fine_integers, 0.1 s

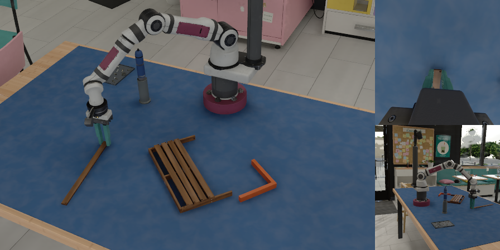R 414 -283 16, -1 -1 -100, -16 99 -1, 18. Camera 1446 665 1130, -68 -40 -61, -46 88 -6
41419,-28324,1631,2546,-31198,147,1797

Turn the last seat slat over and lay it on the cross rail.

41597,-28615,3798,3721,-30454,115,0
